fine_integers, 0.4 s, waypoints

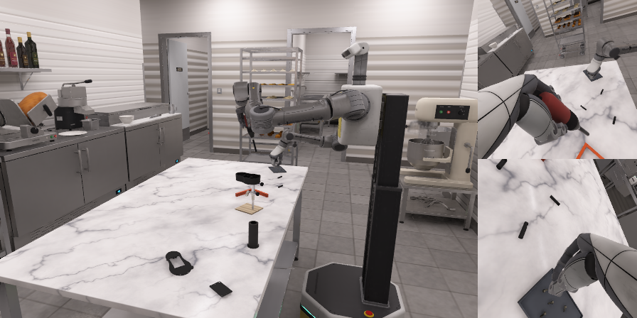R 522 -466 807, -2 -29 -96, 71 67 -22, 0, tips 19 45 122, 20 57 123, 7 48 69, -11 46 61. L 617 -22 1155, -25 -7 -97, -50 87 6, 26, tips 15 -30 134, 27 -74 136, 7 -70 135, -11 -68 131. Base. Camera 141 1751 1424, 28 -93 -24, -96 -29 0
52172,-46552,80730,11625,27876,-4297,0,1877,4518,12215,1991,5686,12297,731,4813,6865,-1060,4587,6106,61650,-2229,115455,7511,-27802,109,2555,1527,-3026,13359,2710,-7448,13555,657,-6953,13458,-1104,-6779,13123,0,0,0

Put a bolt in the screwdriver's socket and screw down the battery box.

51800,-37607,82830,10513,25597,-6781,0,2078,4921,12114,2024,5240,12096,729,4820,6867,-1058,4592,6101,61431,-5640,107433,7199,-26726,-34,1052,2127,-7025,11559,2142,-4083,12067,737,-6334,13263,-1106,-6816,13126,-2,-3,-2
